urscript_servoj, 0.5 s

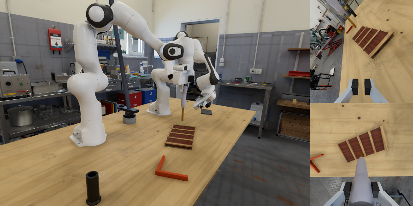R joints 17 -3 27 127 2 55 43, 433 5 301, 1 1 -100, 0 100 1, 34. L joints -88 22 70 154 62 50 -16, 435 307 139, 15 -89 -43, -76 18 -62, 11. Camera 904 -930 464, -57 79 -23, 81 59 2
servoj([0.3034, -0.0541, 0.4663, 2.2140, 0.0309, 0.9644, 0.7532]) # right
rq_move(145) # right
servoj([-1.5298, 0.3896, 1.2267, 2.6893, 1.0798, 0.8765, -0.2747]) # left
rq_move(221) # left

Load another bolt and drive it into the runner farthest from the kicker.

servoj([0.2837, -0.2222, 0.4060, 2.4750, 0.1112, 0.8702, 0.6124]) # right
rq_move(177) # right
servoj([-1.8075, 0.0794, 1.3889, 2.7197, 0.9701, 0.9552, -0.9068]) # left
